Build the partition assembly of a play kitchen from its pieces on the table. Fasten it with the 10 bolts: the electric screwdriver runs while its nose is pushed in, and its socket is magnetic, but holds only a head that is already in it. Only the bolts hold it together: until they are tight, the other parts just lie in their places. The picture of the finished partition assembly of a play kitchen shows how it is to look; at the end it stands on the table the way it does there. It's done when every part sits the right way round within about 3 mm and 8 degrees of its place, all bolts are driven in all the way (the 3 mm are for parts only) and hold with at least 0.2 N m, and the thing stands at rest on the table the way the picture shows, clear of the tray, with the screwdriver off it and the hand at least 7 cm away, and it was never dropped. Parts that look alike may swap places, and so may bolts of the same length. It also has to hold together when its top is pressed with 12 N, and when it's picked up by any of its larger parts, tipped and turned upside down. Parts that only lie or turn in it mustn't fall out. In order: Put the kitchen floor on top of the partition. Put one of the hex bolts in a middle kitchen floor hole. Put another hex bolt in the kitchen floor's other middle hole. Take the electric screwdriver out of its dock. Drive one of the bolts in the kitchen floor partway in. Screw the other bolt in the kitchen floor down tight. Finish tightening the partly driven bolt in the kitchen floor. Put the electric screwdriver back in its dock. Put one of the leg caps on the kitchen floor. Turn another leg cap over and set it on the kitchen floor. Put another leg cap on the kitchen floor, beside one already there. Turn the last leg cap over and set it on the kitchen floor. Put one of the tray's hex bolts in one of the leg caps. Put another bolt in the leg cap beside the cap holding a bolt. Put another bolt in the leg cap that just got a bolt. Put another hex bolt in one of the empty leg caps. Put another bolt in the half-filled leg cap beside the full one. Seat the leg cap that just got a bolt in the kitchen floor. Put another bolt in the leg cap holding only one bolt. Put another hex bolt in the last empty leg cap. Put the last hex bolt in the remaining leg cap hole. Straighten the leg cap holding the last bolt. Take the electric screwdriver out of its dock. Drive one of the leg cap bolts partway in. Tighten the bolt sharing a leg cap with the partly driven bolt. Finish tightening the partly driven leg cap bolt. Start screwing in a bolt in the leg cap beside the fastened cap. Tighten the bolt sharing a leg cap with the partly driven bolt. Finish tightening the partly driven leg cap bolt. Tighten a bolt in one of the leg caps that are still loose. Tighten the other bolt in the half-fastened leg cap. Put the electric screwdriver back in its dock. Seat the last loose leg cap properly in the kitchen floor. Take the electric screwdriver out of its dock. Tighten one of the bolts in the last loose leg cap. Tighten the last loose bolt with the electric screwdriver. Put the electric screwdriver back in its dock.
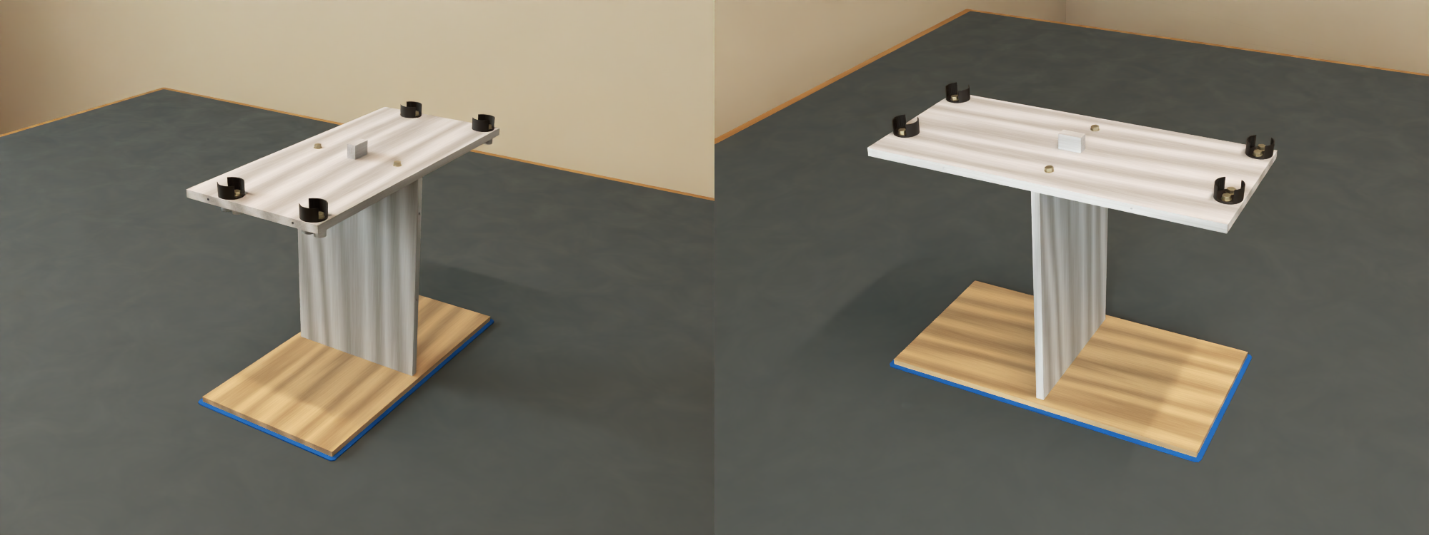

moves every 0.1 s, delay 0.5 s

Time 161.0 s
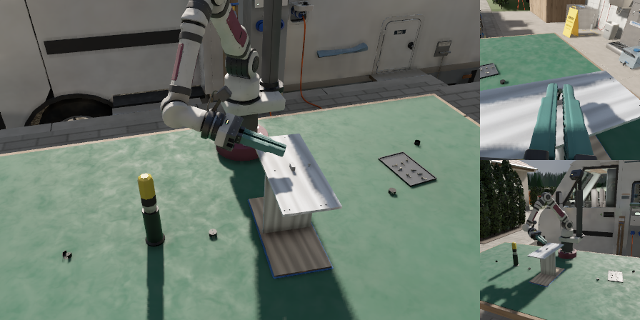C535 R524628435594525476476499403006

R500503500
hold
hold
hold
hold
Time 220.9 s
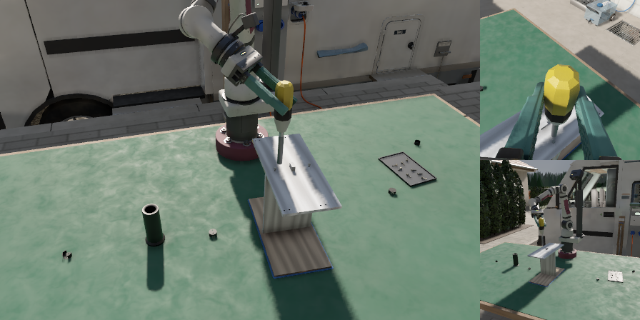C535 R524599430574553458451500413032

hold
hold
hold
hold
hold
hold
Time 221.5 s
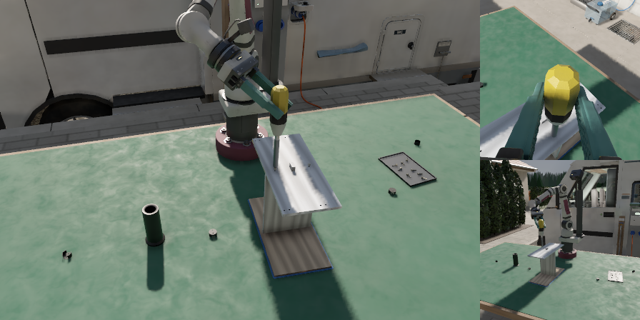C535 R523601431574553459451500413032

hold
hold
hold
hold
hold
hold
R500500499
R499500499
R499500499
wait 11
R500500501
hold
hold
R500500500
hold
hold
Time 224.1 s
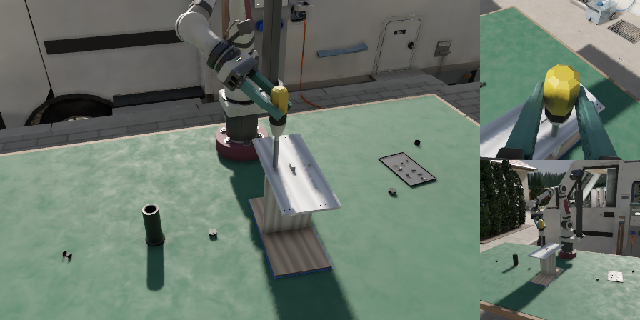C535 R523601431574553459451500413032

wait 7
R500501500
R500502500
hold
hold
hold
hold
hold
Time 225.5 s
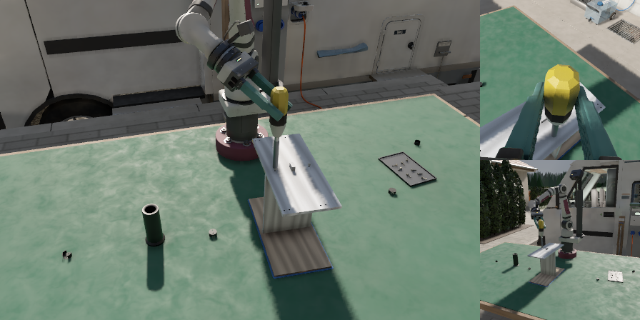C535 R523602431574553459451500413032

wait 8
R500500500
R500498500
hold
hold
hold
hold
R500499500
hold
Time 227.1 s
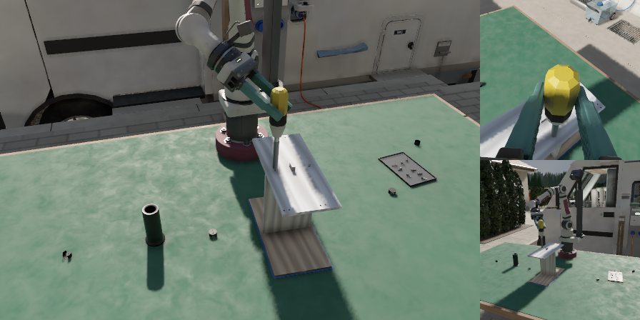C535 R523602431574553459451501413032

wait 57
R500499500
R500498500
R500496500
R499495499
R500494499
R501492499
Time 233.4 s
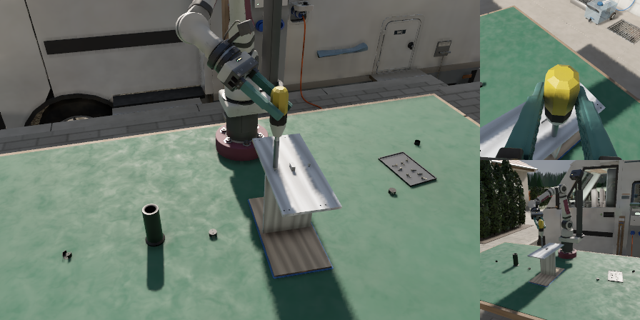C535 R523601431574553459451500413032

R503493499
R505495497
R506497497
R505498498
hold
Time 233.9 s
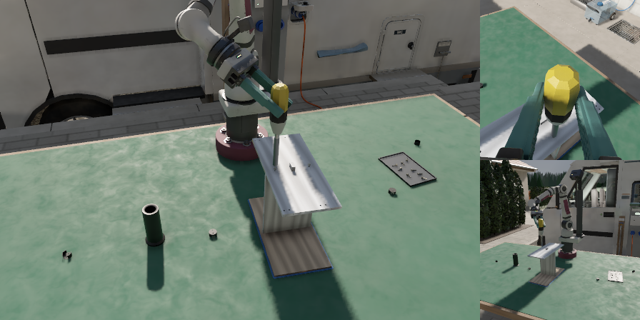C535 R523599430574553459451500413032

hold
R500499500
hold
hold
hold
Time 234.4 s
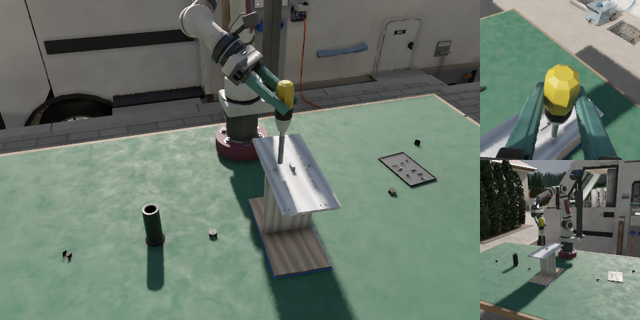C535 R525598429574553459451500413032

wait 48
R499500500
R495504503
R492508505
R493508504
R497506502
R499503501
hold
hold
hold
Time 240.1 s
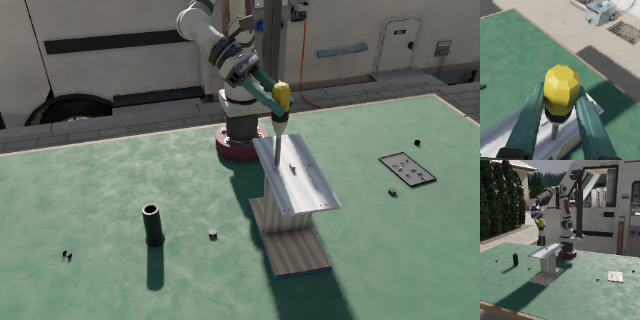C535 R523600430574553458451500413032

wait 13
R500500500
hold
hold
R500499500
hold
hold
hold
hold
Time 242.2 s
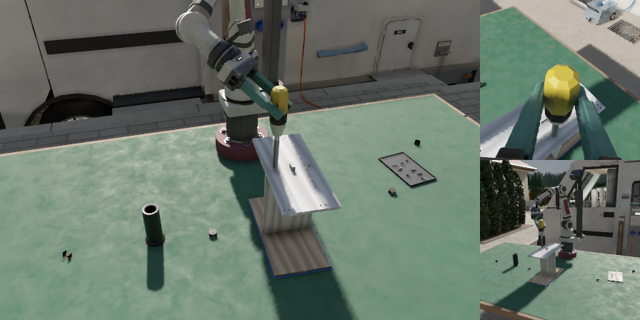C535 R523601431574553459451500413032

hold
hold
hold
R499499500
hold
hold
hold
hold
hold
hold
hold
hold
hold
hold
R500500500
hold
R500500500
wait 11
R500500500
hold
R500500500
R500500500
hold
hold
hold
hold
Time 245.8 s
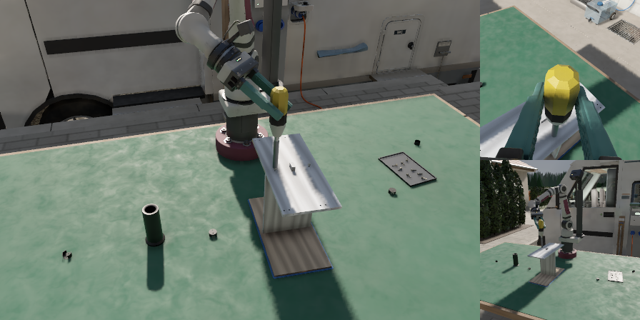C535 R523602431574553459451500413032

hold
hold
hold
hold
hold
R500500500
R500501500
R500502500
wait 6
